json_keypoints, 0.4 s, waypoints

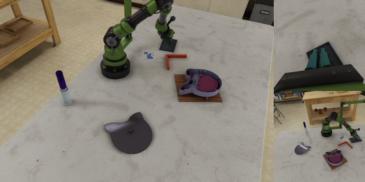R 169 428 29, 9 66 -75, 99 -13 0, 13. Camera 542 -841 811, -31 64 -70, 90 44 1
{"arm": {"points": [158.3, 348.7, 118.2, 152.6, 430.1, 28.7, 185.4, 425.7, 28.7]}}

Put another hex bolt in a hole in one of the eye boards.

{"arm": {"points": [158.2, 353.1, 108.1, 152.7, 434.6, 18.7, 185.4, 430.2, 18.7]}}
